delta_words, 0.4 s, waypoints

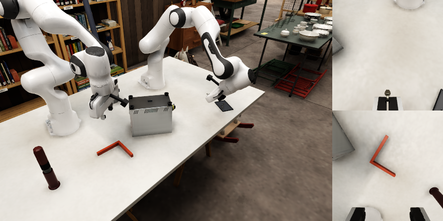R -259 581 798, 0 100 1, -26 1 -97, 56. L 259 694 1123, -59 68 43, 58 -1 81, 2. Camera 847, 0 58 81, 100 0 0

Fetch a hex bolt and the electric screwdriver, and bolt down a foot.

R left 54 up 2 near 77 ccw 15 L left 51 up 28 near 28 tipaway 4 ccw 30 tipleft 14 open 3
